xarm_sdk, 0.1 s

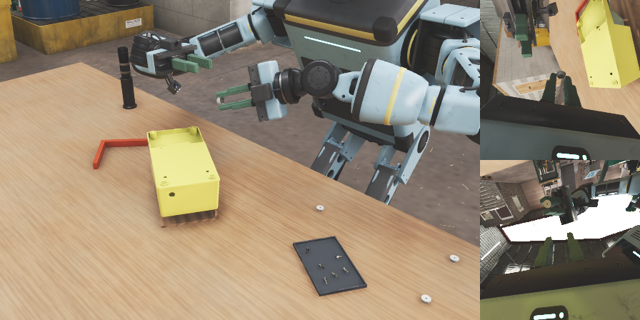R 534 -87 319, 0 100 8, -100 0 0, 28. L 551 7 272, 45 -83 -32, 10 40 -91, 15. Base. Camera 1160 668 656, -61 -61 -51, -71 70 0
right.set_servo_cartesian([533.9, -86.7, 319.1, -1.4, 85.3, 88.6])
right.set_gripper_position(218)
left.set_servo_cartesian([551.5, 7.4, 272.1, -109.4, 15.5, -156.8])
left.set_gripper_position(118)
base.move(0.0, 0.0, 0.0)

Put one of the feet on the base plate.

right.set_servo_cartesian([534.8, -92.9, 334.5, -1.3, 85.3, 88.7])
left.set_servo_cartesian([565.4, 13.7, 254.2, -121.0, 23.8, -162.0])
left.set_gripper_position(82)
base.move(0.0, -0.3, 0.0)
